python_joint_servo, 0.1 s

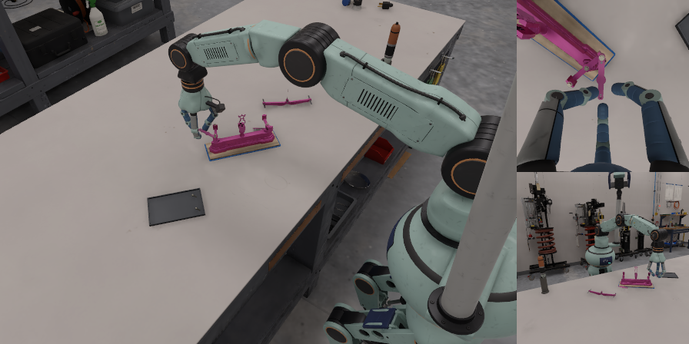R joints -4 61 42 -1 68 -59, 667 53 86, 0 0 -100, 44 90 0, 26, tips 0 -16 143, 20 12 147, -20 12 146. Torso joints 253. Base. Camera -14 649 836, 42 -54 -73, -79 -61 -1
arm.servo_j([-0.077, 1.059, 0.738, -0.013, 1.185, -1.029])
arm.gripper.move(0.026)
arm.move_thumb(0.000, -0.016, 0.143)
arm.move_index(0.020, 0.012, 0.147)
arm.move_middle(-0.020, 0.012, 0.146)
torso.move(0.253)
base.move(0.000, 0.000, 0.000)

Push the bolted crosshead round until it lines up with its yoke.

arm.servo_j([-0.069, 1.055, 0.746, -0.012, 1.182, -0.937])
arm.move_thumb(0.000, -0.016, 0.144)
arm.move_middle(-0.021, 0.012, 0.146)
